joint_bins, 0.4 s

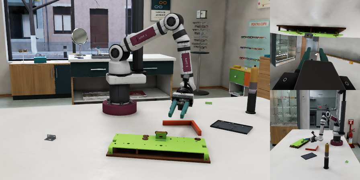R joints -50 57 114 -120 89 -36, 417 134 97, 81 -53 -25, 55 84 -1, 31. Camera 1318 -231 385, -95 22 -20, 23 97 1

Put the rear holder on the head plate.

87 125 99 176 125 105 219
